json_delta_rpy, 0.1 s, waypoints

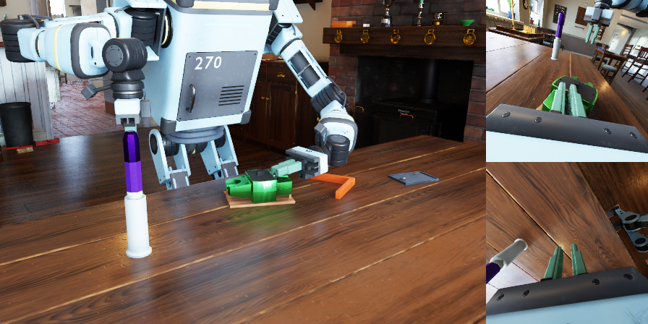R 417 -429 153, 0 0 -100, -90 43 0, 17. L 502 -86 71, 2 -99 -10, -100 -2 1, 8. Base. Camera 1346 -773 405, -79 54 -28, 57 82 0

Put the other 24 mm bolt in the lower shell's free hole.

{"right": {"position": {"x": 0.7, "y": 0.4, "z": -0.1}}, "left": {"position": {"x": 1.2, "y": 1.6, "z": -2.9}, "rotation": {"roll": 0.8, "pitch": 0.1, "yaw": -0.2}, "grip": 0.00}, "base": {"forward": 0.0, "left": -0.2, "turn_left": 0.0}}
